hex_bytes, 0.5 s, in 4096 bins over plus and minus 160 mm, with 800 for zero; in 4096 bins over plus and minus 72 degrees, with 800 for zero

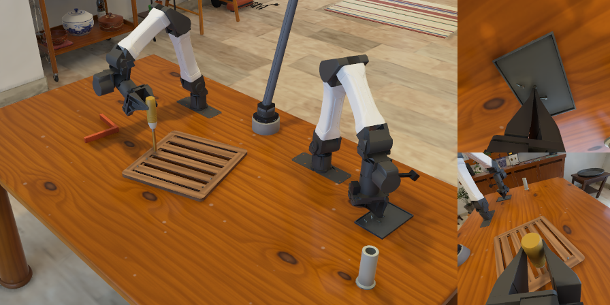R -262 835 1608, 60 40 -69, -75 -1 -66, 31. L 415 1011 1259, 0 100 0, 9 0 -100, 1. Camera 1026, -1 54 84, 100 2 0

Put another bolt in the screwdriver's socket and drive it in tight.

7DC80A8128037FF803B7C72A8226757F97D2798FFF
